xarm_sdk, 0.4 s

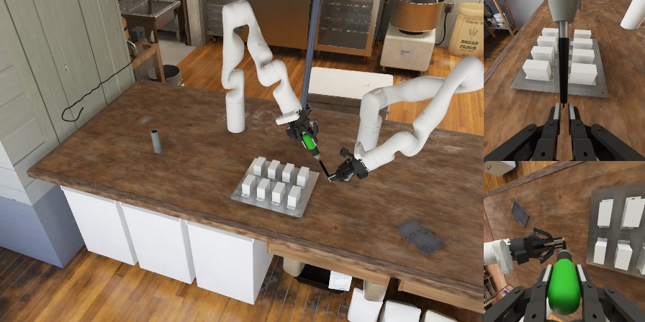R 418 127 268, -4 49 -87, -4 -87 -49, 34. L 408 243 112, 6 -75 -66, -100 -8 0, 11. Camera 1689 368 1190, -72 -30 -62, -36 93 -3
right.set_servo_cartesian([417.9, 127.2, 267.8, -150.8, 2.8, -0.8])
right.set_gripper_position(341)
left.set_servo_cartesian([407.8, 242.9, 111.9, 179.8, -48.8, -85.0])
left.set_gripper_position(111)

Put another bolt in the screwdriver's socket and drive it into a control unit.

right.set_servo_cartesian([418.6, 122.7, 274.7, -150.7, 2.7, -0.8])
right.set_gripper_position(244)
left.set_servo_cartesian([407.8, 252.4, 111.8, 179.8, -48.9, -85.0])
left.set_gripper_position(109)
